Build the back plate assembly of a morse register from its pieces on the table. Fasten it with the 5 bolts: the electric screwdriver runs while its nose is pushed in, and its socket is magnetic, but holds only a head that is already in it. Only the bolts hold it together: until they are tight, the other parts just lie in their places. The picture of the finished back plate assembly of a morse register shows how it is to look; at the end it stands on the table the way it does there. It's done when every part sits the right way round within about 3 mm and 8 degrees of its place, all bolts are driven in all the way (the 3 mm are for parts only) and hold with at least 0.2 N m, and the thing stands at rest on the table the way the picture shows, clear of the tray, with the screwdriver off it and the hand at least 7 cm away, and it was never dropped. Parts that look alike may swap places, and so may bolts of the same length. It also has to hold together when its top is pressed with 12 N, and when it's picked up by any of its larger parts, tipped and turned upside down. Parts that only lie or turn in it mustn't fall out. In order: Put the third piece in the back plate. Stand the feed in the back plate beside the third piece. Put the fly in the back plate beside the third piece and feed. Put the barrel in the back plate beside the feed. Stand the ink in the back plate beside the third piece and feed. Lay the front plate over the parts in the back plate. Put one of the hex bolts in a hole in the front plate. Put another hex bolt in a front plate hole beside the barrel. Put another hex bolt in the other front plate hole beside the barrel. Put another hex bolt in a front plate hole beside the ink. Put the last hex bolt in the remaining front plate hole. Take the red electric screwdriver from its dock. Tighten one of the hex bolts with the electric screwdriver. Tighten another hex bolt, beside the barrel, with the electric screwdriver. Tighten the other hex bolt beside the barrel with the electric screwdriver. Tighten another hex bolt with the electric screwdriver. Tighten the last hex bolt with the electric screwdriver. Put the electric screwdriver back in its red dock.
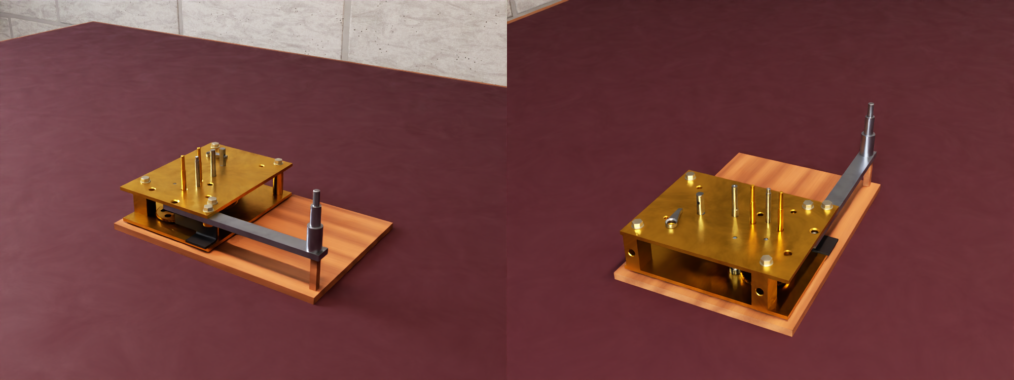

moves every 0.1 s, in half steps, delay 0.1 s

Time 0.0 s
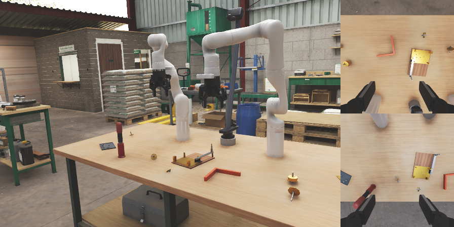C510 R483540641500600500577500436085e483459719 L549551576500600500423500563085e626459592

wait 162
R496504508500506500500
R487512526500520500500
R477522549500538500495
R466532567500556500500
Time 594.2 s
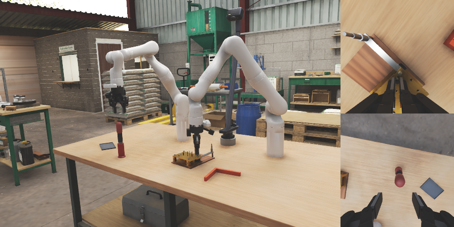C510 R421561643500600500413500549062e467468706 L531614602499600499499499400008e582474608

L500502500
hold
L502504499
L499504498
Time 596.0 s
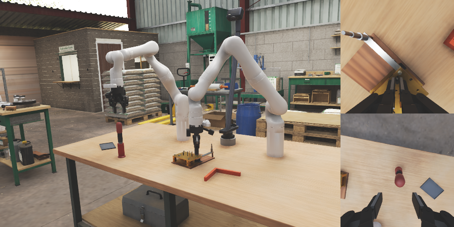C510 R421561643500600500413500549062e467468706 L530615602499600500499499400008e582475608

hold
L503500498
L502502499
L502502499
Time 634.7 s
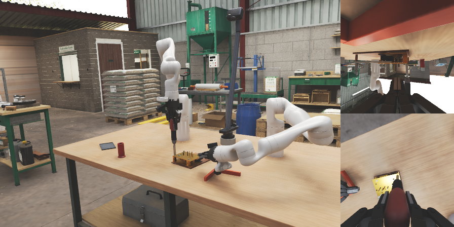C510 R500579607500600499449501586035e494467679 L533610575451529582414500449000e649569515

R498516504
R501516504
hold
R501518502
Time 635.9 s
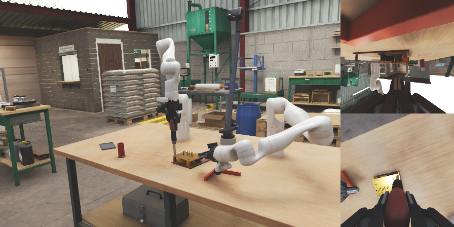C510 R500580607500600499449501586035e494467679 L533610575451529582414500449000e649569515

hold
hold
hold
hold
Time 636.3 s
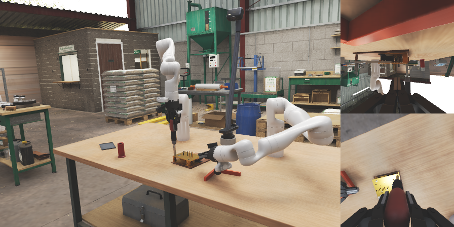C510 R500580607500600499449501586035e494467678 L533610575451529582414500449000e649569515

hold
hold
hold
R500516503
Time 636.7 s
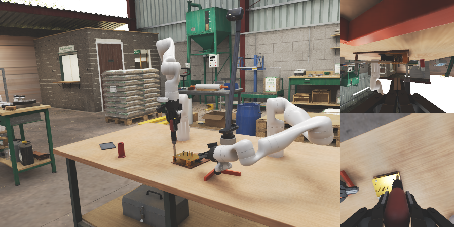C510 R500580607499600499449501586035e494467679 L533610575451529582414500449000e649569515

hold
hold
hold
hold
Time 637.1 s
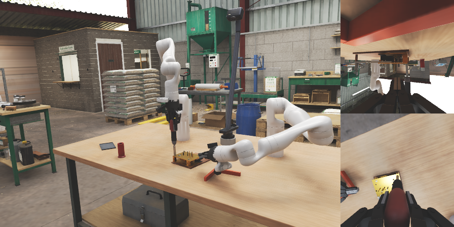C510 R500580607500600499449501586035e494467678 L533610575451529582414500449000e649569515

hold
hold
R501512504
R501506504
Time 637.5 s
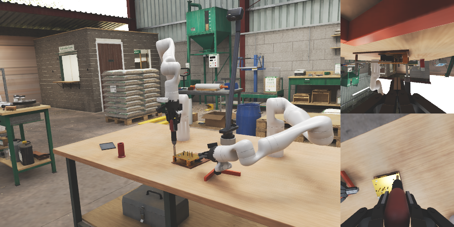C510 R500580607500600499449501586035e494467679 L533610575451529582414500449000e649569515

R501500504
R500496503
R500494503
R501490504e491502502
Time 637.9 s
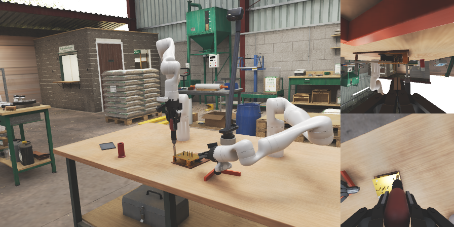C510 R500579607500600499449501586035e494466679 L533610575451529582414500449000e649569515

R511476514
R527464527
R549470543
R564484559
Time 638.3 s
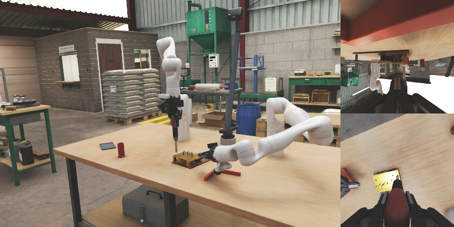C510 R505574612500600500449501586035e496463685 L533610575451529582414500449000e649569515

R564494559
R549496546
R527498527
hold
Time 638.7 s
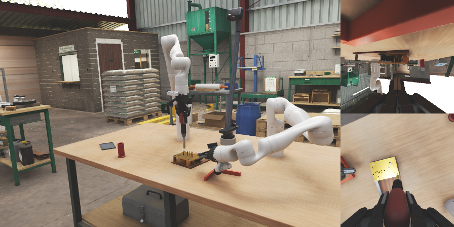C510 R515574622500600499449500586035e501460692 L533610575451529582414500449000e649569515

R500498500
hold
hold
hold
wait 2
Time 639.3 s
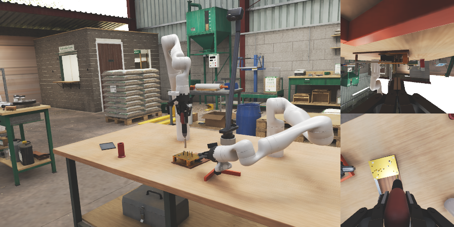C510 R516574622500600500449500586035e501460692 L533610575451529582414500449000e649569515

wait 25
R499498498
R498502497
R495504497
R495506497498500501500
R493506495
